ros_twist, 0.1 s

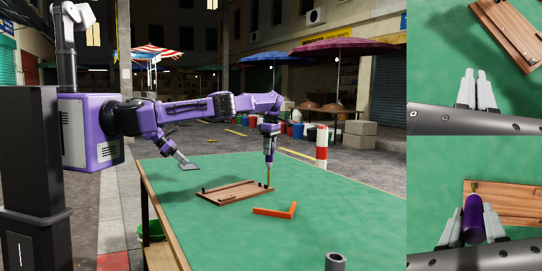R 555 -579 938, 1 5 -100, -97 23 0, 31. L 508 -201 866, 25 -70 -67, -94 -34 0, 7. Base. Camera -727 -859 1203, 90 41 -15, 41 -91 0

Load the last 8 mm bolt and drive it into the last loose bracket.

right_twist: {linear: {x: -0.011, y: 0.006, z: -0.001}, angular: {x: 0.00, y: 0.00, z: 0.00}}
right_gripper: {position: 0.022}
left_twist: {linear: {x: 0.000, y: 0.000, z: 0.000}, angular: {x: 0.00, y: 0.00, z: 0.00}}
left_gripper: {position: 0.008}
cmd_vel: {linear: {x: 0.000, y: 0.000}, angular: {z: 0.00}}
